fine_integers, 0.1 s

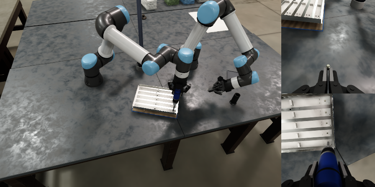R 533 85 228, 1 -1 -100, 50 87 -1, 38. L 451 401 86, -39 -66 -64, -90 43 11, 2. Camera 1227 -321 1076, -65 16 -74, 24 97 0
53260,8510,22845,8030,30276,-129,3771,45135,40132,8624,12861,-19194,4603,174

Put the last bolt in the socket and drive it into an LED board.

53273,8499,22596,8046,30267,-65,27,48099,35469,7841,11703,-18329,5685,0
